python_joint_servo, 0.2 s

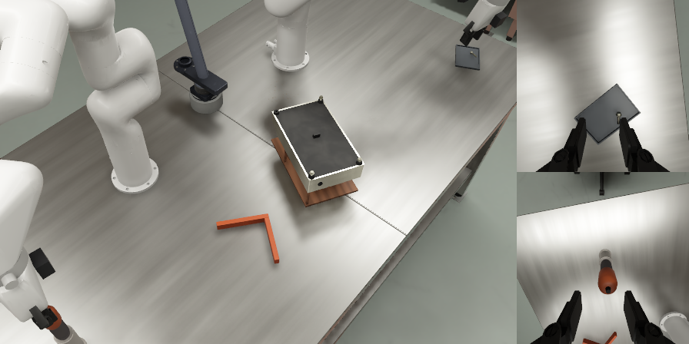R joints -1 2 -54 113 2 66 -136, 340 -718 246, 0 0 -100, -99 16 0, 55. L joints -10 41 -39 92 19 62 114, 483 729 90, -16 3 -99, 22 98 0, 44. Camera 857 -725 1065, -41 46 -79, 74 67 0
right.servo_j([-0.020, 0.031, -0.939, 1.969, 0.030, 1.154, -2.378])
right.gripper.move(0.055)
left.servo_j([-0.176, 0.717, -0.685, 1.597, 0.332, 1.078, 1.996])
left.gripper.move(0.044)

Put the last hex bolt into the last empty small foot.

right.servo_j([-0.020, 0.030, -0.939, 1.969, 0.030, 1.154, -2.378])
left.servo_j([-0.252, 0.808, -0.658, 1.509, 0.368, 1.067, 1.971])
